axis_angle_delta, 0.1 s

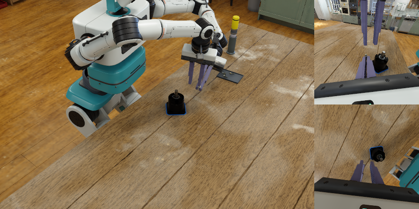R 430 0 161, -9 9 -99, -97 -24 7, 27. L 435 45 104, 5 -91 -42, -96 -15 22, 4. Base. Camera 850 -1059 982, -38 67 -64, 87 49 0

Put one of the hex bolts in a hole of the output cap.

right position: 0.1 0.2 -0.8; rotation: -0.06 0.12 -0.99 7.6; gripper: 3.0
left position: -0.6 -2.1 0.3; rotation: -0.42 -0.85 -0.30 7.8; gripper: 0.0
base: 0.0 0.0 0.0
